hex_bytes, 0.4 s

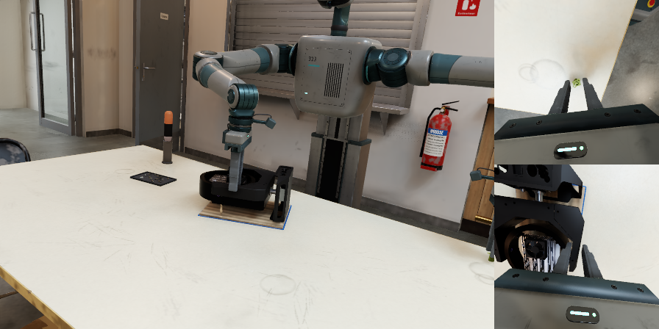R -7 360 1109, -2 100 4, -23 3 -97, 26. L 703 444 973, 0 100 0, 31 0 95, 31. Base. Camera 475, 2 26 97, 100 -8 0

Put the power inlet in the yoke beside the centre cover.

800800800800800800CB38027F982D800800800C1C800800800
